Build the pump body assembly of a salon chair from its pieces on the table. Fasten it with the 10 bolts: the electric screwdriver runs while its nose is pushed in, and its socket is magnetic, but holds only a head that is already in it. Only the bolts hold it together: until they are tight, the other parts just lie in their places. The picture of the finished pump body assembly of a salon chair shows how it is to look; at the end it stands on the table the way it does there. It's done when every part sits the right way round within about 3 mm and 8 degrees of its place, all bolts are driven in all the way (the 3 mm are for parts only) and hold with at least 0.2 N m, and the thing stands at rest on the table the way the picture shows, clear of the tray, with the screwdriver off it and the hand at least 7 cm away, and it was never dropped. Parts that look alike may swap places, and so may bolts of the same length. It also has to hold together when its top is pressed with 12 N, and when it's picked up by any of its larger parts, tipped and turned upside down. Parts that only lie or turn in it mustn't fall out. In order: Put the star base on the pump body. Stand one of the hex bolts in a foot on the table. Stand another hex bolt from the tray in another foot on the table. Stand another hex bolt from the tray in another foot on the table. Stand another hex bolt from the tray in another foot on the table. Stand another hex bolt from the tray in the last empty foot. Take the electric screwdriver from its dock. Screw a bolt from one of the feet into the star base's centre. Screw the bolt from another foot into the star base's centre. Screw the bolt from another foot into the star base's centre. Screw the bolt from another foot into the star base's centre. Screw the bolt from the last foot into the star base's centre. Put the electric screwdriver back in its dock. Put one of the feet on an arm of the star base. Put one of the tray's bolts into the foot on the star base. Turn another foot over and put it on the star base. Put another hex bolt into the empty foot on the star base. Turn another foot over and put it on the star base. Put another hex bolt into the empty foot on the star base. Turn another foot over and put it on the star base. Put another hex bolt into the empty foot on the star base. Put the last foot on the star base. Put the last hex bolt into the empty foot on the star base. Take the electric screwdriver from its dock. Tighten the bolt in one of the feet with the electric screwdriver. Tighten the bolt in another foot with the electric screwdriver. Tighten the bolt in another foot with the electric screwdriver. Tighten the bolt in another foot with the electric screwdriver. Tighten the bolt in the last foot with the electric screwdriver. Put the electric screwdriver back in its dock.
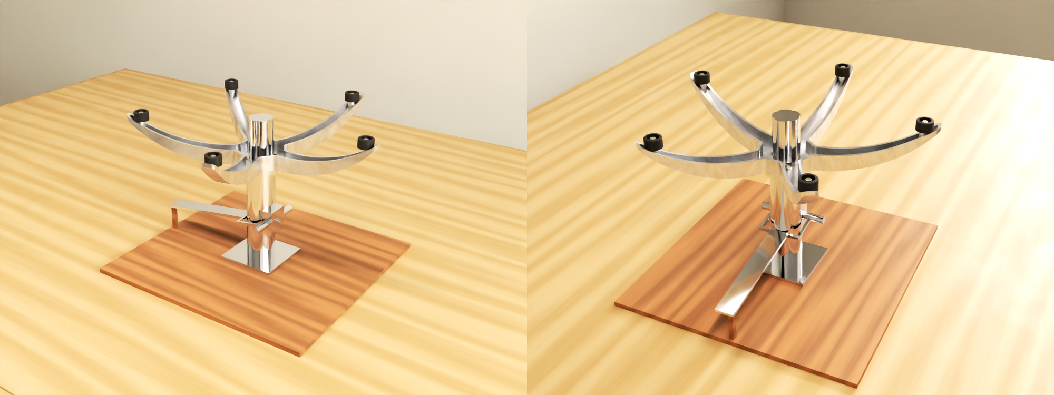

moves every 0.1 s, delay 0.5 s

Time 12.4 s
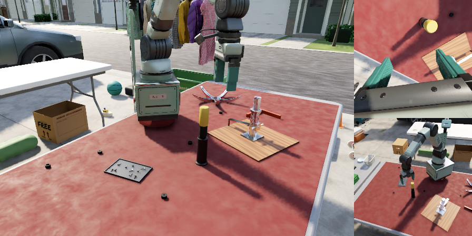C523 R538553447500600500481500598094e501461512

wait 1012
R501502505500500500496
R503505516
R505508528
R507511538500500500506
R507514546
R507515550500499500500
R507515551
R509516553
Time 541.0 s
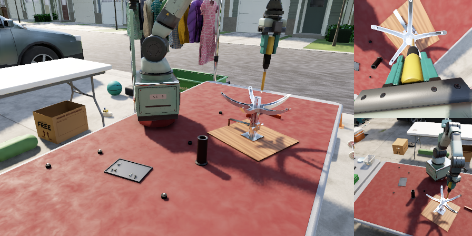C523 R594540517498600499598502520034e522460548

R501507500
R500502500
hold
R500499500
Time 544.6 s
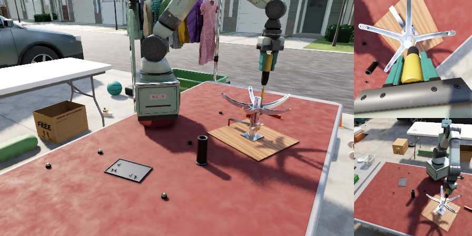C523 R593556516499600499598501519034e527463547

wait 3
R500500500
R500501500
R500502500
R500503500
R500503500
R499502500
R499502500
R500502500
R501502500
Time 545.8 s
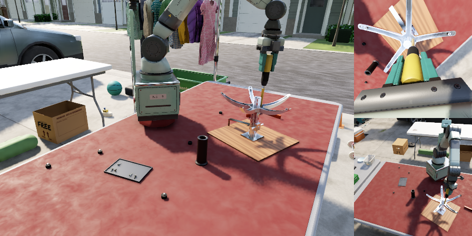C523 R593556516499600499598501519034e527463547

R500499500
hold
hold
hold
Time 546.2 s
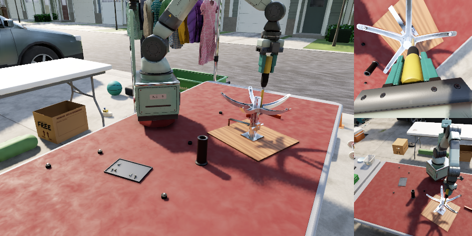C523 R593558516499600500598501519034e527463547

hold
hold
hold
R500501500
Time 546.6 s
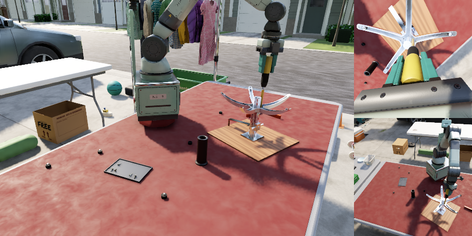C523 R593558516499600500598501519034e528463547

R500504500
R500506500
R500506500
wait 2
R500504500
R500505500
hold
R499505500
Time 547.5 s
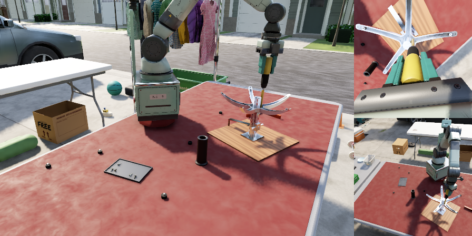C523 R593559516499600499598501519034e528464547

hold
hold
hold
R500505500
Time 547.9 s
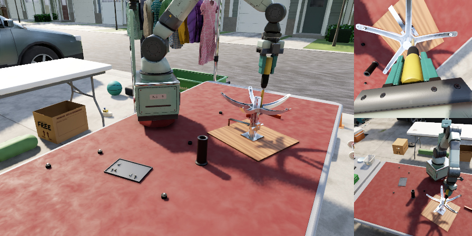C523 R594559516498600500598502519034e528464547

hold
hold
hold
hold
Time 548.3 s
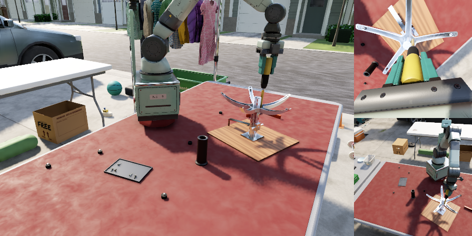C523 R593559516499600500598501519034e528464547

hold
R500505500
hold
R499505500
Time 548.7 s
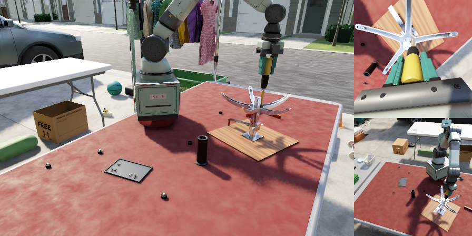C523 R594559515498600500598502519034e528464547

R499505500
hold
hold
hold
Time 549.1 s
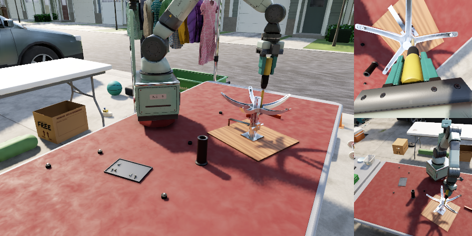C523 R594559515499600500598501519034e528464547

hold
R499505500
hold
R500505500
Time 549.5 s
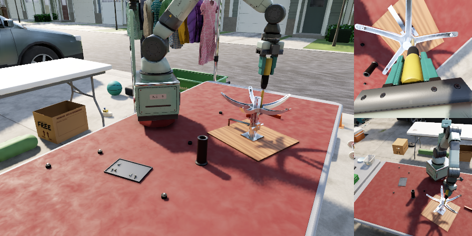C523 R593560515499600500598501519034e528464547

hold
hold
hold
R499505500
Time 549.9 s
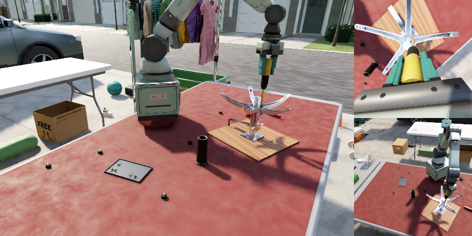C523 R593560515499600500598501519034e528464547

hold
hold
hold
hold
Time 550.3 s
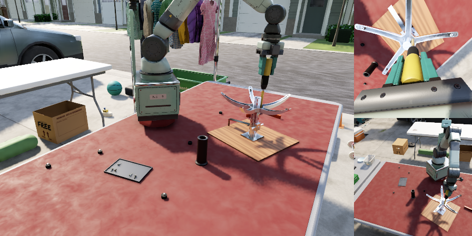C523 R594560515498600500598502519034e529464547

R500505500
hold
hold
hold
